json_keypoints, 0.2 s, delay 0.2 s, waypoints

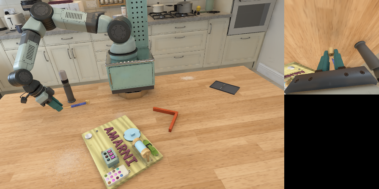R 164 -396 60, -16 41 -90, -96 -26 6, 19. Camera 945 -31 575, -84 8 -54, 13 99 -7
{"arm": {"points": [184.1, -445.3, 167.7, 183.0, -390.6, 59.2, 145.7, -400.7, 61.4]}}

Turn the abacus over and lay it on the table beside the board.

{"arm": {"points": [202.5, -433.9, 177.0, 210.9, -386.1, 65.7, 174.1, -384.1, 70.0]}}
